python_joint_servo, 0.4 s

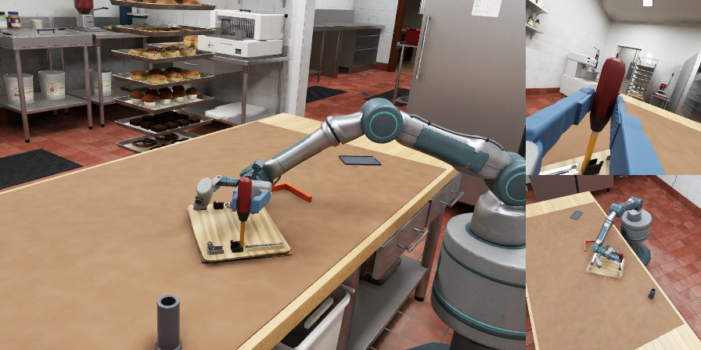R joints -33 65 62 99 88 52, 521 605 139, -44 89 11, 90 44 0, 30. Torso joints 6. Base. Camera -102 1409 609, 53 -77 -36, -81 -59 7
arm.servo_j([-0.573, 1.133, 1.085, 1.736, 1.536, 0.908])
arm.gripper.move(0.030)
torso.move(0.006)
base.move(0.000, 0.000, 0.000)

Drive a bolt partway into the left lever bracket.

arm.servo_j([-0.575, 1.128, 1.074, 1.724, 1.519, 0.946])
arm.gripper.move(0.000)
